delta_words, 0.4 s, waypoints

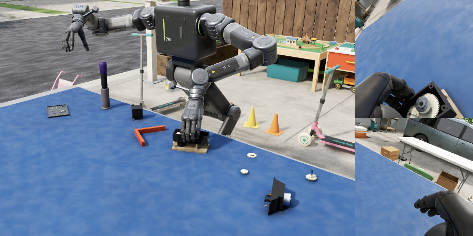R -461 371 1781, 25 91 -34, -44 -21 -87, 96, tips 15 -12 123, 21 106 124, 4 106 125, -13 107 122, -28 104 102. L 40 612 1327, 0 100 -1, 28 1 96, 43, tips 15 -17 124, 21 -76 125, 4 -76 125, -13 -76 122, -28 -75 109. Base. Camera 1423, 0 38 93, 100 0 0

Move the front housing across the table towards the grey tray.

R right 0 tipaway 0t500500500i500500500m500500500r500500500l500500500 L up 11 tipaway 0 close 14t498469492i499517497m500509498r500503499l501502500 B500500500
